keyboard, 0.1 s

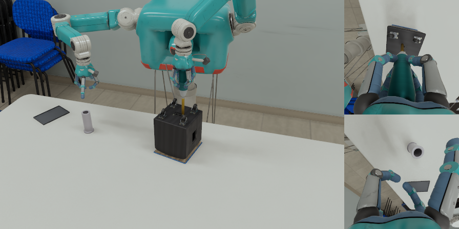R -390 742 1355, -1 100 0, -100 -1 1, 11, tips 0 -12 111, 96 0 108, 0 12 111, -94 0 110. L 37 620 1165, 0 100 -1, 44 -1 -90, 26, tips 0 20 122, 20 0 122, 0 -20 122, -21 0 122. Base. Camera 1693, -1 55 84, 100 1 0

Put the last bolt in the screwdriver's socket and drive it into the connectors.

L> x15 middle 0 0 -1
